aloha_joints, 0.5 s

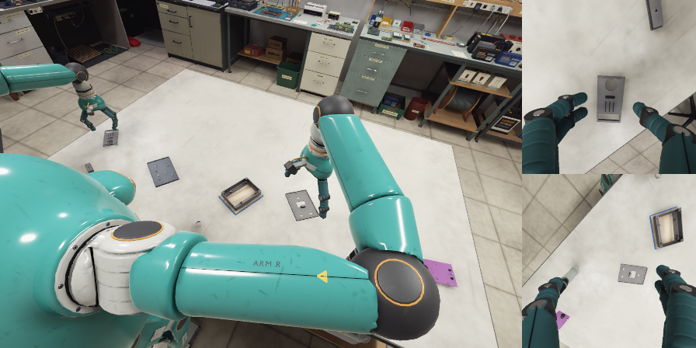R joints 66 101 -45 110 106 -93 -20, 376 -423 1053, 0 0 -100, 65 76 0, 126, tips 0 -75 146, 12 74 147, -12 74 147. L joints 64 76 -64 72 92 -76 -38, 496 485 852, 0 0 -100, -67 74 0, 64, tips 0 43 146, 12 -38 147, -12 -38 147. Torso joints 477. Base. Camera -31 -422 1530, 64 20 -74, 38 -92 8
[1.110, 1.320, -1.115, 1.265, 1.598, -1.325, -0.657, 0.51, 0.000, 0.043, 0.146, 0.012, -0.038, 0.147, -0.012, -0.038, 0.147, 1.147, 1.766, -0.787, 1.921, 1.843, -1.632, -0.351, 1.00, 0.000, -0.075, 0.146, 0.012, 0.074, 0.147, -0.012, 0.074, 0.147, 0.477, 0.000, 0.000, 0.000]

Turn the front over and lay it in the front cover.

[1.062, 1.276, -1.121, 1.234, 1.574, -1.268, -0.654, 0.46, 0.000, 0.038, 0.146, 0.012, -0.037, 0.147, -0.012, -0.037, 0.147, 1.147, 1.767, -0.787, 1.921, 1.843, -1.632, -0.351, 1.00, 0.000, -0.075, 0.146, 0.012, 0.074, 0.147, -0.012, 0.074, 0.147, 0.476, 0.000, 0.000, 0.000]
